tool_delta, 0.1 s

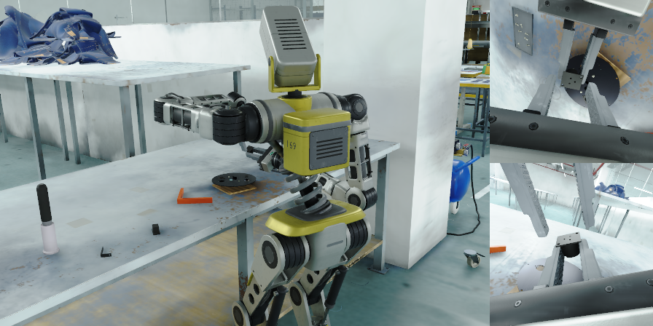R 12 492 1891, -77 -7 64, 59 -48 65, 23. L 0 453 1875, 20 87 46, -59 48 -65, 44. Base. Camera 649, -1 27 96, 100 3 0

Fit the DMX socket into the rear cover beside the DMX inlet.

R500500500500500500478 L500501510500500500500
